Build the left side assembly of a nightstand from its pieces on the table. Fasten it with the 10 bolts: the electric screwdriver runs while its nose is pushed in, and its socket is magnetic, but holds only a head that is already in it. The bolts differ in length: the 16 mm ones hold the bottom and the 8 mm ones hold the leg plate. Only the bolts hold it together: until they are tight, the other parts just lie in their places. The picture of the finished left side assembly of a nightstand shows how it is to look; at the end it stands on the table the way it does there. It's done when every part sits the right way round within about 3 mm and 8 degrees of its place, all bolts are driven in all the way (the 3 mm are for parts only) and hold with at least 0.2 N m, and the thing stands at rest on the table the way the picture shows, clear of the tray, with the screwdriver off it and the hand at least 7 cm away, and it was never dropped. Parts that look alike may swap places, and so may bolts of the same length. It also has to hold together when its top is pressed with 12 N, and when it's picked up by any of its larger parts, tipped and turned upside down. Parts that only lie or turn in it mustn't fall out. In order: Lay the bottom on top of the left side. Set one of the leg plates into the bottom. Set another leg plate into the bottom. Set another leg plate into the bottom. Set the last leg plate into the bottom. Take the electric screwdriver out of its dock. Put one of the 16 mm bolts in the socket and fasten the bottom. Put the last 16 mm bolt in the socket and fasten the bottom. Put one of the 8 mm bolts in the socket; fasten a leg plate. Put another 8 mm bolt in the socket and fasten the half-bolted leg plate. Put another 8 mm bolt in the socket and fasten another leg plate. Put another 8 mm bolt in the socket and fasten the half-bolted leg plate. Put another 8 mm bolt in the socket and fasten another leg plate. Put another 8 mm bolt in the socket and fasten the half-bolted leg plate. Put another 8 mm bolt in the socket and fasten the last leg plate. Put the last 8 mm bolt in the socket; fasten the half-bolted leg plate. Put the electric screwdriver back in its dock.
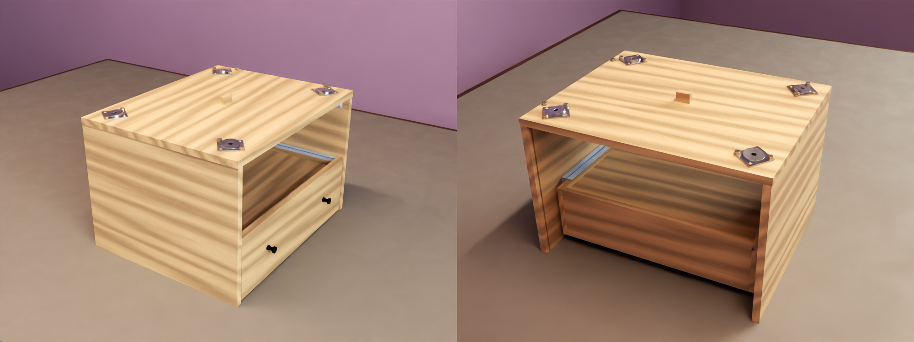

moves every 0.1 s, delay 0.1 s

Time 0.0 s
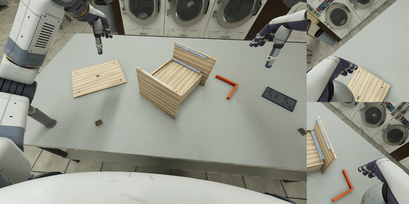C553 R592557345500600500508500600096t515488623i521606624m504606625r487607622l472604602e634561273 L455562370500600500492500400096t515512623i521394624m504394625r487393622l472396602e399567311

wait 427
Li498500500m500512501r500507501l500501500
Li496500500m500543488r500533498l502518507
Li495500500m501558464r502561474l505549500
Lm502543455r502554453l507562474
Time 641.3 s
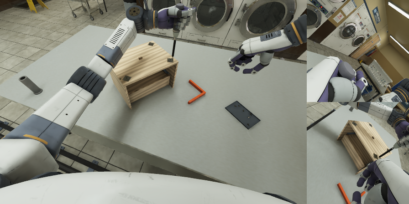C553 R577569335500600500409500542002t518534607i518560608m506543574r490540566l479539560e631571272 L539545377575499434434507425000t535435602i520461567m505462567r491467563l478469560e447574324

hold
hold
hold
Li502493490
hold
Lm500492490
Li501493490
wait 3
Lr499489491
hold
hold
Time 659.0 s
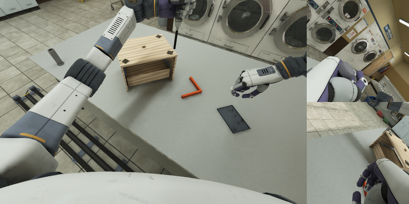C553 R588596327492600500402492516002t518534607i518560608m506543574r490540566l479539560e636578255 L539535377575499434434507425000t535435602i520461567m506462567r491467563l478469560e448568326

R521549485500486504500 Lm500492490
R522550485500486504500
R521550485500486503500
R519549485501486503500 Lm499492490
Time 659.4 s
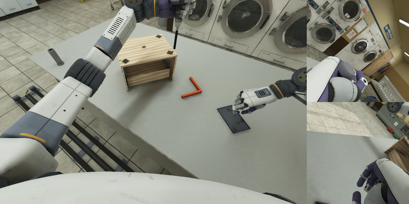C553 R597617320487599498401487496002t518534607i518560608m506543574r490540566l479539560e636582247 L539535377575499434434507425000t535435602i520461567m506462567r491467563l478469560e448568325

R517544486501487503500
R514538488500490502500
R510531492500493501500
R505523496500496500500
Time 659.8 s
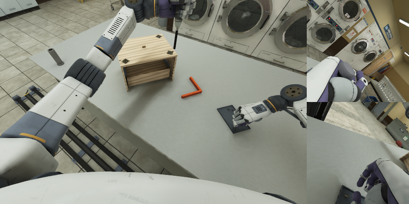C553 R603635315483599496403483480002t518534607i518560608m506543574r490540566l479539560e634587245 L539535377575499434434507425000t535435602i520461567m505462567r491467563l478469560e448568326

R502516499
R500511500
R499509500500500500500
R500505499
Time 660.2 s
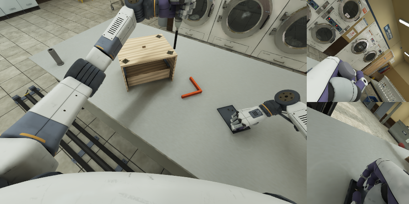C553 R604641314483599496404483478002t518534607i518560608m506543574r490540566l479539560e632590246 L539535377575499434434507425000t535435602i520461567m505462567r491467563l478469560e448568326

hold
R500500500
hold
Lm500492489
hold
hold
Lr499489491
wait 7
Lt498497498
Li500493490m501492490
hold
hold
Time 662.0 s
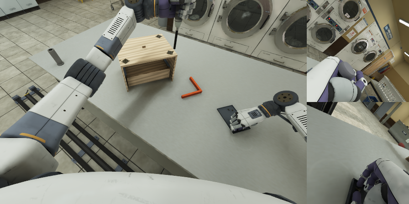C553 R604642314483598496404483478002t518534607i518560608m506543574r490540566l479539560e632591246 L539535377575499434434507425000t535435602i520461567m505462567r491467563l478469560e448568325

hold
Li501493490
Lm500492490
Lt500497498
hold
hold
Lm499492489
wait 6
Li501493490
hold
hold
Ll500491487
R500501500 Lm500492490
R499502499
R499503499
Lt499497499
Rt500502499i500498499m500500499r500500499l500500499
R499503500i501497498m500500497r500500497l500500497
Rt501503499i501496498
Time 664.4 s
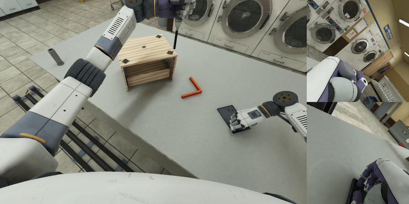C553 R604643314483599496404483478001t517535605i518559607m506543574r490540565l479539559e632591246 L539535377575499434434507425000t535435602i520461567m505462567r491467563l478469560e448568326

R499502501t500502500i500498500m500500497r500500497l501500497
R499502503t500502500i500498500m500500497r500500497l501501498
R499502503t500502500m500500497r500500497l501501498 Lm501492489
R500502503500500499500t500502499i500498499m500500497r500500497l500500498
